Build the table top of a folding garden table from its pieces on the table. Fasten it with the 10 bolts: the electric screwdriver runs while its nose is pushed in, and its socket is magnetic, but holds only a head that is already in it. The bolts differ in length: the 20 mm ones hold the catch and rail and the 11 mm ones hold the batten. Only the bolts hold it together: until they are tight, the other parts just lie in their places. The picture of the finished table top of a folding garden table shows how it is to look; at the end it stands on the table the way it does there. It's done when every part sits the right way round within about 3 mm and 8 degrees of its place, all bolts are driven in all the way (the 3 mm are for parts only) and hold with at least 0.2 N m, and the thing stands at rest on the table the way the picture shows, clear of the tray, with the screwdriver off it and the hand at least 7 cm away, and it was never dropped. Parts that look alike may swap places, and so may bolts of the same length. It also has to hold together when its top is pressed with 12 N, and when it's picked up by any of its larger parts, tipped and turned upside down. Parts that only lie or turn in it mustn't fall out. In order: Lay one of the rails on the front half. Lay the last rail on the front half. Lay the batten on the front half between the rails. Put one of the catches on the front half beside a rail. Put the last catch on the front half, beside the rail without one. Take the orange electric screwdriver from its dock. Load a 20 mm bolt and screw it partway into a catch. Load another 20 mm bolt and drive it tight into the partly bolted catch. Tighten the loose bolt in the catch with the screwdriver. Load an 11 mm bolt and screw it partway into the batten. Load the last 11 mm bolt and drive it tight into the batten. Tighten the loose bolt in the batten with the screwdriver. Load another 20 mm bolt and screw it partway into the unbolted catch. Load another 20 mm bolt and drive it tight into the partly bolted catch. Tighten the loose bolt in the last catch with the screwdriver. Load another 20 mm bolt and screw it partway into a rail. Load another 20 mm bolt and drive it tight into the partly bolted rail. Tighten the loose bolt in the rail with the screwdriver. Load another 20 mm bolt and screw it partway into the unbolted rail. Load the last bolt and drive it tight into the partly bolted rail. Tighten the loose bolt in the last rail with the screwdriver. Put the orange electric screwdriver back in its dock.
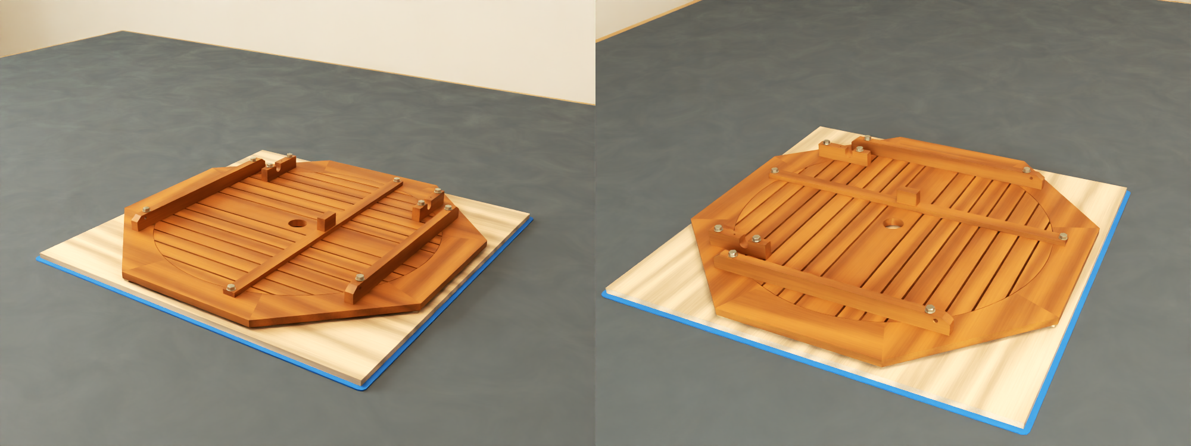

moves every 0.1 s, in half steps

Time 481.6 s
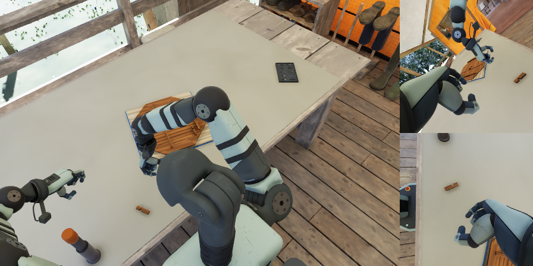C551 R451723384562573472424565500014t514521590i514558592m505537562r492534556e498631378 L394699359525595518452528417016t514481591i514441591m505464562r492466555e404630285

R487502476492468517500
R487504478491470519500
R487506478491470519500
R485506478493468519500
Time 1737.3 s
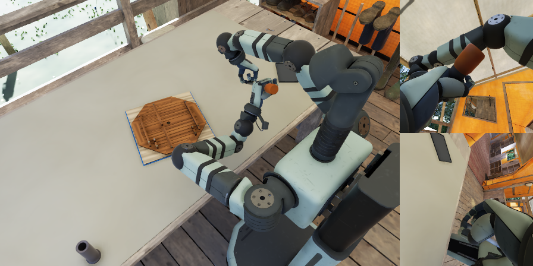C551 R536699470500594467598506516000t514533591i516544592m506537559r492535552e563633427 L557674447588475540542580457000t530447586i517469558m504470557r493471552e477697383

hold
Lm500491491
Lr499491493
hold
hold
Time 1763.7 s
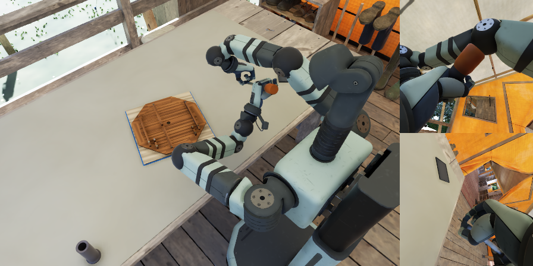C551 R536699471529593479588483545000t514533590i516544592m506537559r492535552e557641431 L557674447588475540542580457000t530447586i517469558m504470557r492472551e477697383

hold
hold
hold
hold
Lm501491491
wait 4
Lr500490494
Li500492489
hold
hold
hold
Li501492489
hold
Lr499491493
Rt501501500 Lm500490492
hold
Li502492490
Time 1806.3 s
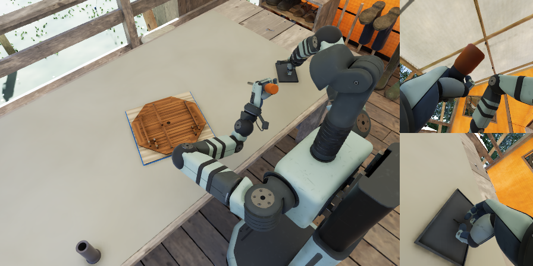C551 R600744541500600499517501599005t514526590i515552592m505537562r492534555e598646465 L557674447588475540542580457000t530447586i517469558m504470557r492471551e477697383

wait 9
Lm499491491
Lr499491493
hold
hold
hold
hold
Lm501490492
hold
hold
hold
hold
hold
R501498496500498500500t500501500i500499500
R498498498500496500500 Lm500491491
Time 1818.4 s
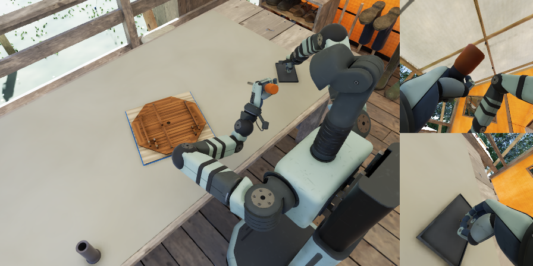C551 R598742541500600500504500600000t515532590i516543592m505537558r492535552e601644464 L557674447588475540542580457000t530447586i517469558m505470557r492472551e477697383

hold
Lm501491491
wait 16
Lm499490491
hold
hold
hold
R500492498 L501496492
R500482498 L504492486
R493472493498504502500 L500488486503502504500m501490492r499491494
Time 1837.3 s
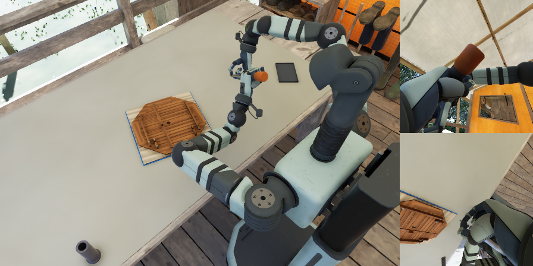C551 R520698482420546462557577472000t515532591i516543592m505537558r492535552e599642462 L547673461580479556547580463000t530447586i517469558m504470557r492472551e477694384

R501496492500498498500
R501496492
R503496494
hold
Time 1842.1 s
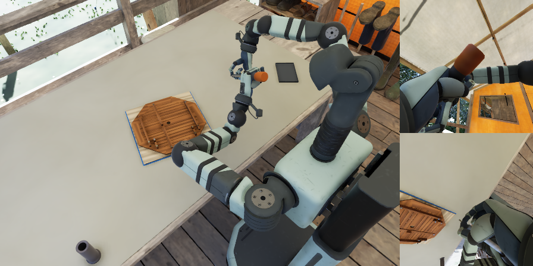C551 R520697481420547462558577472000t515532591i516543592m505537558r492535552e600641462 L547673461580479556547580463000t530447586i516469558m504470557r492471552e477694384

hold
hold
hold
Li502492490
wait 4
Li501492490r500491493
hold
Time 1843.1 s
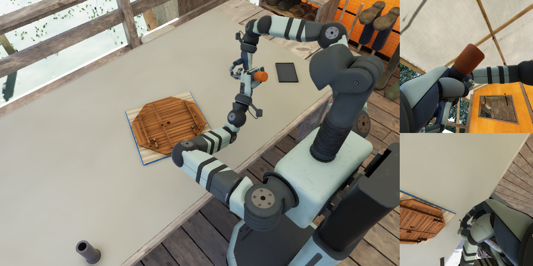C551 R520697481420547462558577472000t515532591i516543592m505537558r492535552e600641462 L547673461580479556547580463000t530447586i517469558m505470557r492472551e477694384

hold
hold
hold
R500500498
R498500500
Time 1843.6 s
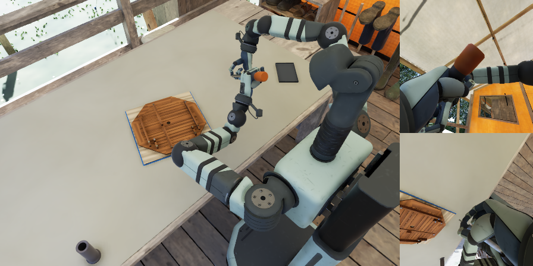C551 R520697481420547462558577472000t515532591i516543592m505537558r492535552e599641462 L547673461580479556547580463000t530447586i517469558m505470557r492472551e477694384

R498502500
R498502500 Lr499490494
hold
hold
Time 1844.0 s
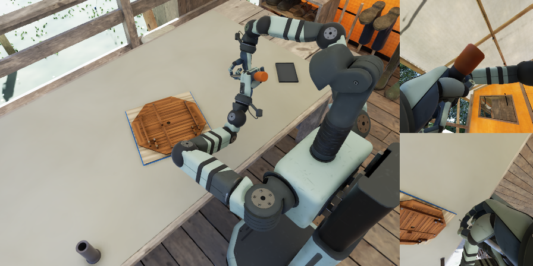C551 R520698481420547462558576472000t515532591i516543592m505537558r492535552e599642462 L547673461580479556547580463000t530447586i517469558m505470557r492471551e477694384

hold
hold
Li501492490
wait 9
Lr499491493
hold
Lm499490492
hold
hold
hold
hold
Lm501490492
hold
hold
hold
hold
Lm500491491
hold
hold
hold
hold
hold
hold
Lr500490494
Rt499502499
hold
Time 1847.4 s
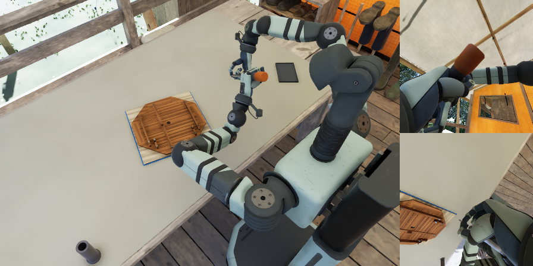C551 R520698481420547462558577472000t515532591i516543592m505537558r492535552e599642462 L547673461580479556547580463000t530447586i517469558m505470557r492471551e477694384

hold
Rt500502499
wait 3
Lr499491493
hold
hold
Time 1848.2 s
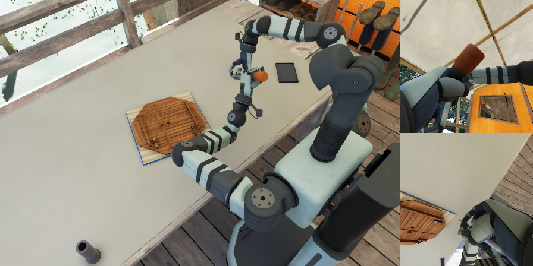C551 R520698481420547462558577472000t514532590i516543592m505537558r492535552e599642462 L547673461580479556547580463000t530447586i517469558m505470557r492472551e477694384

hold
hold
Rt501502499
hold
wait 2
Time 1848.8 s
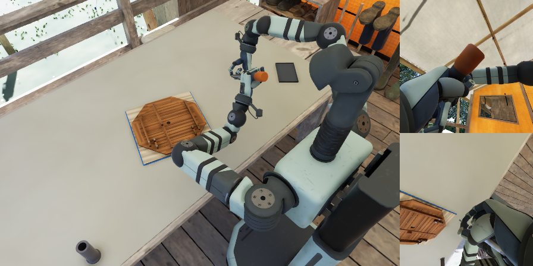C551 R520698481420547462558577472000t514532590i516543592m505537558r492535552e599642462 L547673461580479556547580463000t530447586i517469558m505470557r492472551e477694384

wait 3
R501498496504500501500 Lm499490492
R501496496508500501500
R503496494510500501500
R503496494510500501500
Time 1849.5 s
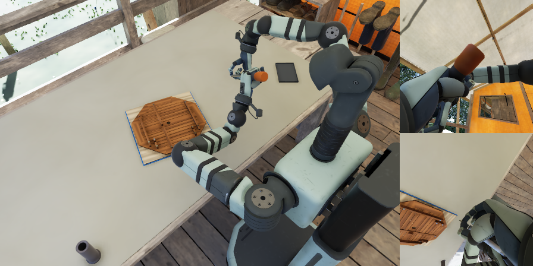C551 R520698481420548463558578475000t514532590i516543592m505537558r492535552e600640461 L547673461580479556547580463000t530447586i517469558m504470557r492472551e477694384

R503496494
Lm500491491
hold
Lm501491491
R501498496
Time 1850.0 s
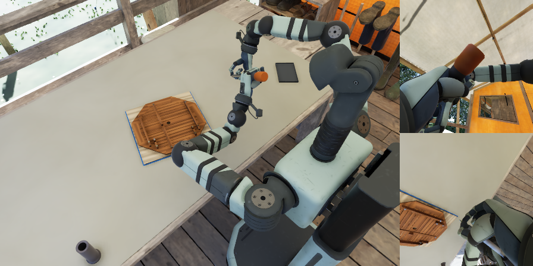C551 R520697481420548465557579478000t514532590i516543592m505537558r492535552e601640461 L547673461580479556547580463000t530447586i517469558m504470557r492472551e477694384

hold
R501496494
hold
hold
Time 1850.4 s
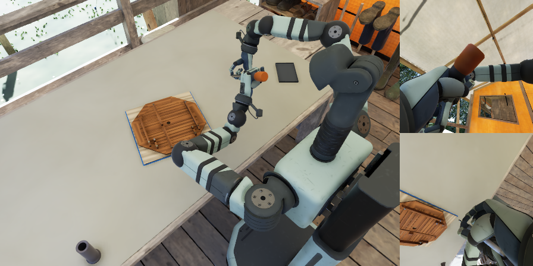C551 R520697481420548465557579478000t515532591i516543592m505537558r492535552e601640461 L547673461580479556547580463000t530447586i517469558m505470557r492472551e477694384

hold
Lm500490492
Lr499490494
hold
hold
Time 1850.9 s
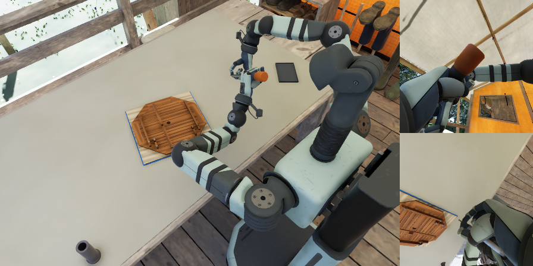C551 R521697481420548465557579478000t515532591i516543592m505537558r492535552e601640461 L547673461580479556547580463000t530447586i517469558m505470557r492471552e477694384

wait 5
Lm500491491
Lr499491493
hold
hold
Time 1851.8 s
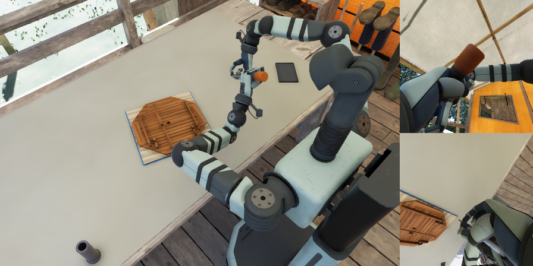C551 R520697480420548465557579478000t515532591i516543592m505537558r492535552e601640461 L547673461580479556547580463000t530447586i517469558m505470557r492472551e477694384

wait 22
Lr500491494
hold
hold
hold
hold
Lm499491491
hold
hold
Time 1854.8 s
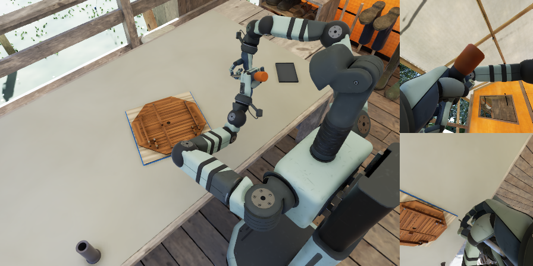C551 R521697480420548465557579478000t515532591i516543592m505537558r492535552e601640461 L547673461580479556547580463000t530447586i517469558m504470557r492471551e477694384

hold
Lr499491493
Lm500491491
hold
hold
Lm501490491
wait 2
R500500500
R498500502
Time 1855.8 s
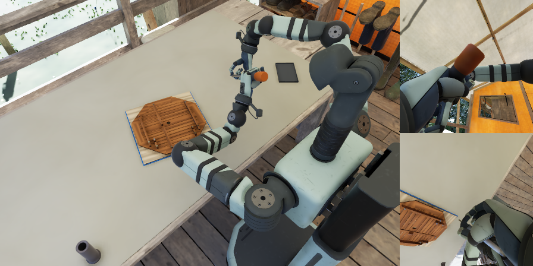C551 R520697481420548465557579478000t515532591i516543592m505537558r492535552e601640461 L547673461580479556547580463000t530447586i517469558m505470557r492472551e477694384

R498502502
Lm500490492
R500500498
hold
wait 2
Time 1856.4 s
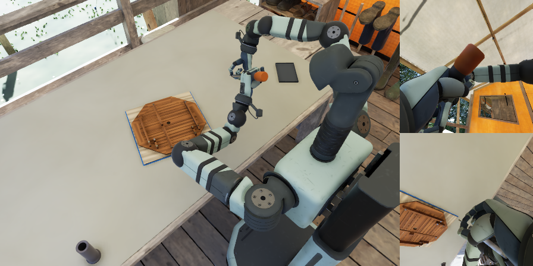C551 R520698481420548465557579478000t515532591i516543592m505537558r492535552e600640461 L547673461580479556547580463000t530447586i517469558m505470557r492472551e477694384

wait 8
Lr499490494
hold
Lm499491491
hold
hold
hold
hold
hold
Lm501491491
Lr500491493
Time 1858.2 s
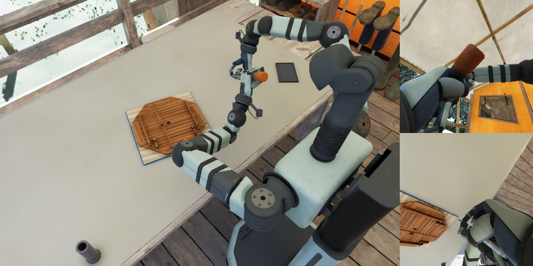C551 R520698481420548465557579478000t515532591i516543592m505537558r492535552e600640461 L547673461580479556547580463000t530447586i517469558m504470557r492471552e477694384

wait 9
Lr499491494
hold
hold
hold
hold
hold
hold
hold
hold
Lm499490491
hold
hold
Lr499491493
hold
hold
Lm501490492
hold
hold
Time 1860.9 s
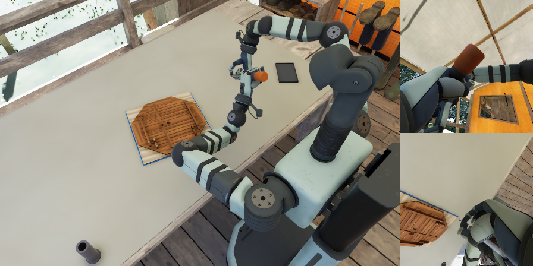C551 R520698481420548465557579478000t515532591i516543592m505537558r492535552e600640461 L547673461580479556547580463000t530447586i517469558m505470557r492472551e477694384

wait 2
R501498496500500498500
R501496496501500494500 Lm500491491
R501496494499500492500
R501496494497500490500
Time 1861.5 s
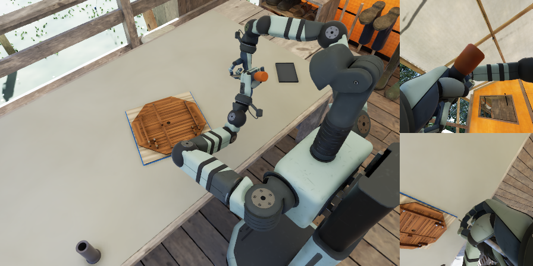C551 R520697481422551465560577477000t515532591i516543592m505537558r492535552e598639460 L547673461580479556547580463000t530447586i517469558m505470557r492472551e477694384

R501496496t500502499
R501498494499500496500
hold
hold
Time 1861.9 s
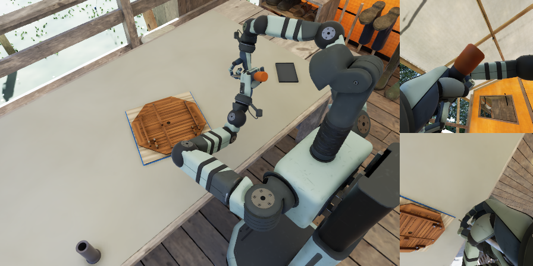C551 R520697481424554464563574476000t515532591i516543592m505537558r492535552e596639459 L547673461580479556547580463000t530447586i517469558m505470557r492472551e477694384

R501496496
hold
hold
R503498494
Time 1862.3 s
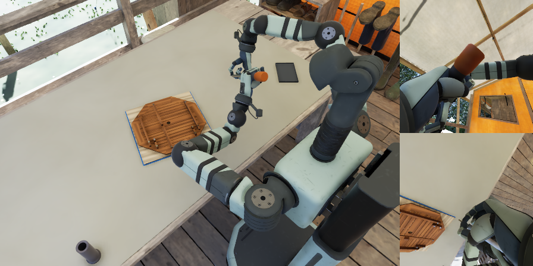C551 R520697481424554464563574476000t515532591i516543592m505537558r492535552e596638459 L547673461580479556547580463000t530447586i517469558m505470557r492472551e477694384

hold
hold
hold
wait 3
R501498496
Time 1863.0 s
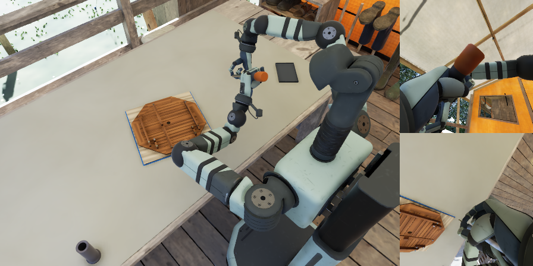C551 R521697480424554464563574476000t515532591i516543592m505537558r492535552e596638459 L547673461580479556547580463000t530447586i517469558m505470557r492472551e477694384

hold
hold
Lr500490494
hold
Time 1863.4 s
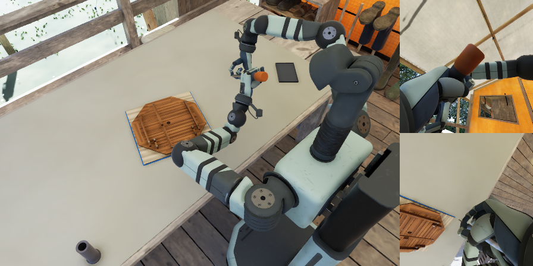C551 R521697480424554464563574476000t515532591i516543592m505537558r492535552e596638459 L547673461580479556547580463000t530447586i517469558m505470557r492472551e477694384

Lm499490492
hold
hold
hold
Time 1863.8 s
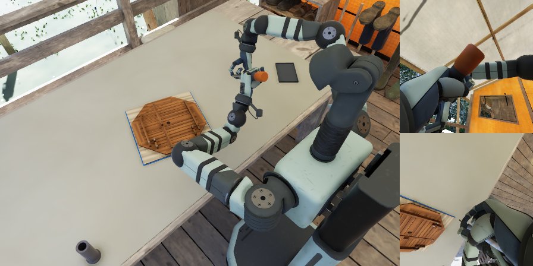C551 R521697480424554464563574476000t515532591i516543592m505537558r492535552e596638459 L547673461580479556547580463000t530447586i517469558m504470557r492471552e477694384

Lm500491491
hold
Lr499491493
Li501492489
Lm501491491
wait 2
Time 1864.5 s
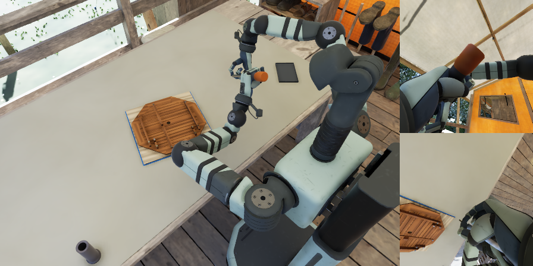C551 R521697480424554464563574476000t515532591i516543592m505537558r492535552e596638459 L547673461580479556547580463000t530447586i517469558m505470557r492472551e477694384

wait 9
Lm500490492
Li501492490
hold
hold
hold
hold
hold
hold
Lm499491491
hold
hold
hold
hold
hold
hold
Lm501490492
hold
hold
hold
hold
Lr499490494
hold
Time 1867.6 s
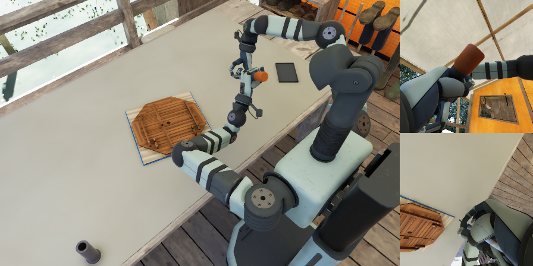C551 R521697480424554464563574476000t515532591i516543592m505537558r492535552e596638459 L547673461580479556547580463000t530447586i517469558m505470557r492471551e477694384

hold
Lm500491491
Rt500501499i500499499
Rt500501500i500499500
Rt500499500i500501500
hold
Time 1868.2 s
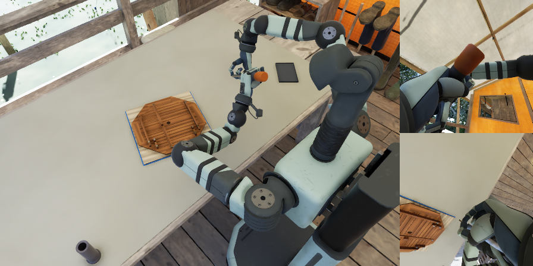C551 R521697480424554464563574476000t515532591i516543592m505537558r492535552e596638459 L547673461580479556547580463000t530447586i517469558m505470557r492471552e477694384

Rt500498500i500502500
Rt500498500
Rt500496500i499504500
Rt500494500i499508500m500500502r500500502 Lr499491493
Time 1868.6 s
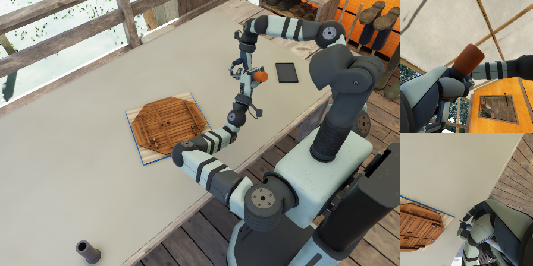C551 R521697480424554464563574476000t515529591i516547592m505537559r492535552e596638459 L547673461580479556547580463000t530447586i517469558m505470557r492471552e477694384

Rt500496500r500499502
Rt500498500m500500502r500499502
Rm500500502
Rr500500501
hold
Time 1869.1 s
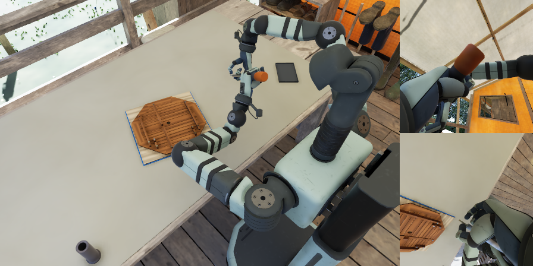C551 R521697480424554464563574476006t515526591i515553592m505537562r492534555e596638459 L547673461580479556547580463000t530447586i517469558m505470557r492472551e477694384

hold
hold
hold
Lm499491491
hold
Li502492490
hold
hold
Lm500490491
hold
Li501492490m501490491
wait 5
Lr500490494
Lm500490492
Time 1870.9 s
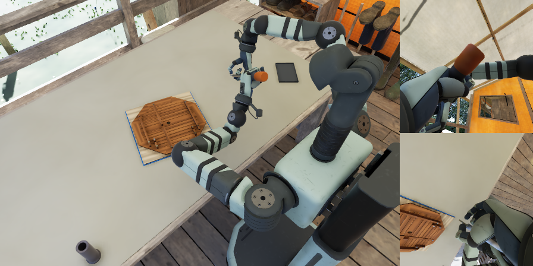C551 R521697480424554464563574476006t515526591i515553592m505537562r492534555e596638459 L547673461580479556547580463000t530447586i517469558m505470557r492472551e477694384

hold
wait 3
Lr499491493
Lm500491491
hold
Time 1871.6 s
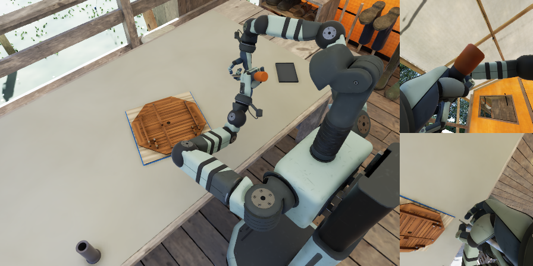C551 R521697480424554464563574476006t515526591i515553592m505537562r492534555e596638459 L547673461580479556547580463000t530447586i517469558m505470557r492471551e477694384

hold
hold
hold
hold
hold
Li501492489
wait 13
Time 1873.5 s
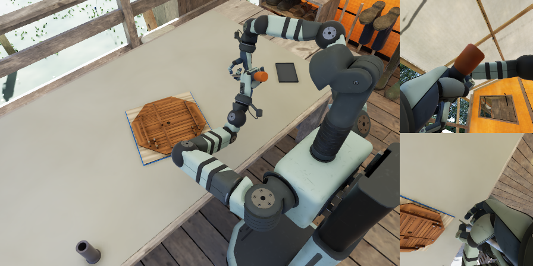C551 R521697480424554464563574476006t515526591i515553592m505537562r492534555e596638459 L547673461580479556547580463000t530447586i517469558m505470557r492472551e477694384

hold
hold
Li500492490
hold
hold
Li501492490
hold
hold
hold
Lm499490491
hold
hold
Li502492490
hold
Lm501491491
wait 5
Li501492490m500490492
hold
hold
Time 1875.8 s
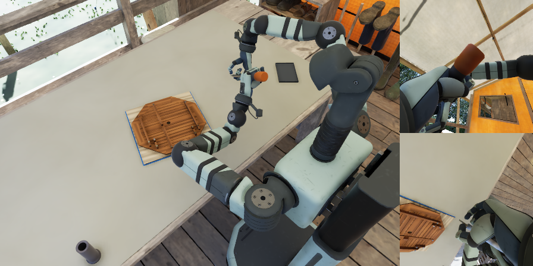C551 R521697480424554464563574476006t515526591i515553592m505537562r492534555e596638459 L547673461580479556547580463000t530447586i517469558m505470557r492472551e477694384

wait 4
Lr499490494
hold
hold
hold
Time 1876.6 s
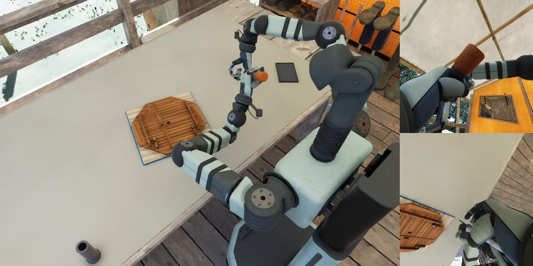C551 R521697480424554464563574476006t515526591i515553592m505537562r492534555e596638459 L547673461580479556547580463000t530447586i517469558m505470557r492471552e477694384

Lm500491491
hold
hold
hold
hold
Lr499491493
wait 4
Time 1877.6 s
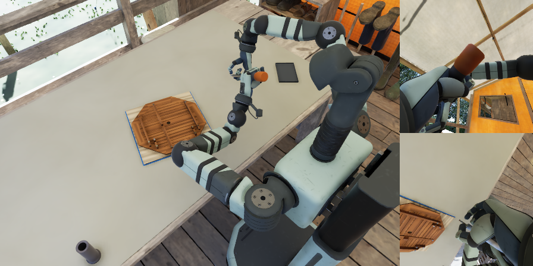C551 R521697480424554464563574476006t515526591i515553592m505537562r492534555e596638459 L547673461580479556547580463000t530447586i517469558m505470557r492472551e477694384

hold
hold
hold
hold
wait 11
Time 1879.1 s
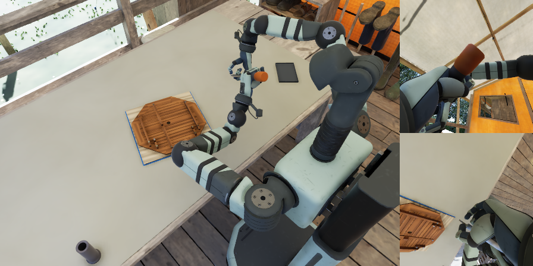C551 R521697480424554464563574476006t515526591i515553592m505537562r492534555e596638459 L547673461580479556547580463000t530447586i517469558m505470557r492472551e477694384

Lr500491494
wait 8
Lr499491493
hold
Li500492490
hold
hold
Li501492490
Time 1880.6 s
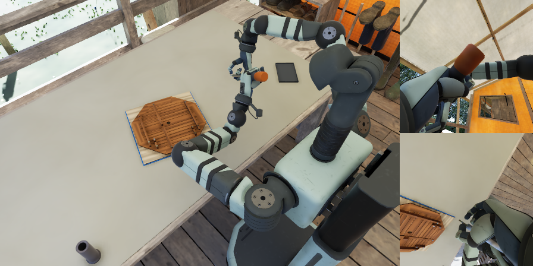C551 R521697480424554464563574476006t515526591i515553592m505537562r492534555e596638459 L547673461580479556547580463000t530447586i516469558m505470557r492472551e477694384

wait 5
Li502492490
hold
hold
hold
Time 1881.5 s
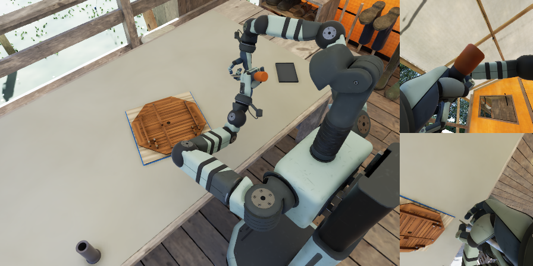C551 R521697480424554464563574476006t515526591i515553592m505537562r492534555e596638459 L547673461580479556547580463000t530447586i517469558m505470557r492472551e477694384

hold
hold
hold
hold
Li501492490
hold
Lr499490494
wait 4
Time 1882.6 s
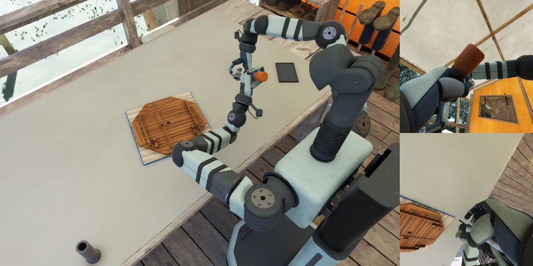C551 R521697480424554464563574476006t515526591i515553592m505537562r492534555e596638459 L547673461580479556547580463000t530447586i517469558m505470557r492471552e477694384

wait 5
Lr500491493
hold
hold
hold
hold
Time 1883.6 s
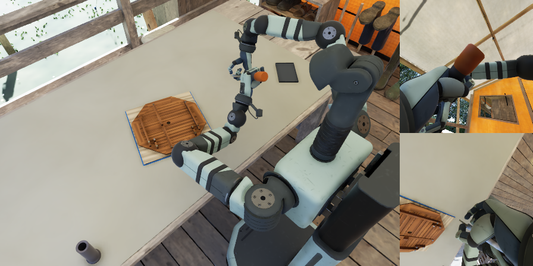C551 R521697480424554464563574476006t515526591i515553592m505537562r492534555e596638459 L547673461580479556547580463000t530447586i517469558m505470557r492472551e477694384

hold
hold
hold
hold
Lr499491494
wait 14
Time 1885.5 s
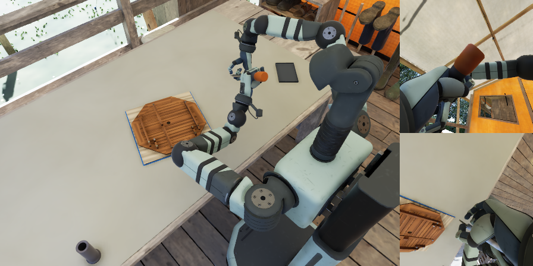C551 R521697480424554464563574476006t515526591i515553592m505537562r492534555e596638459 L547673461580479556547580463000t530447586i517469558m505470557r492471551e477694384

hold
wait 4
L501496496
L504492488
L500488484498500500500
